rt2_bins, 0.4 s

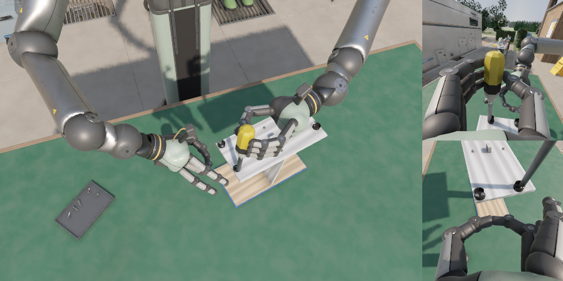R 548 -113 943, 13 79 -60, 99 -6 13, 0, tips 0 -8 128, 23 89 139, 0 4 129, -23 88 139. L 609 -54 1110, 26 -97 1, -97 -26 0, 27, tips 0 24 144, 23 -21 146, 0 -20 146, -23 -20 147. Base. Camera 863 -233 1634, -46 18 -87, 33 94 2

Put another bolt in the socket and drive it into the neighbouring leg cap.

0 128 128 128 128 128 128 255 128 128 128 128 128 128 128 128 128 128 128 128 128 128 132 128 128 128 231 128 128 128 128 128 128 128 128 128 128 128 128 128 128 128
